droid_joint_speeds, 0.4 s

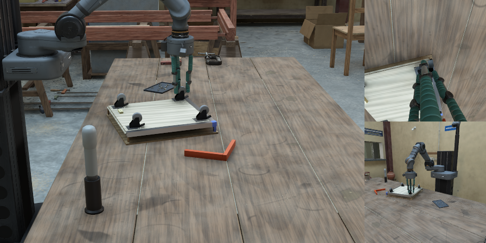R joints 24 -31 40 98 -12 49 -145, 596 -14 84, 0 1 -100, 67 74 1, 37. Torso joints 710. Base. Camera 569 -2021 649, 2 94 -33, 100 -2 -1

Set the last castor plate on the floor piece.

[0.00, 0.00, 0.03, 0.01, 0.01, -0.05, 0.01, 0.77, 0.000, 0.000, 0.000, 0.000]
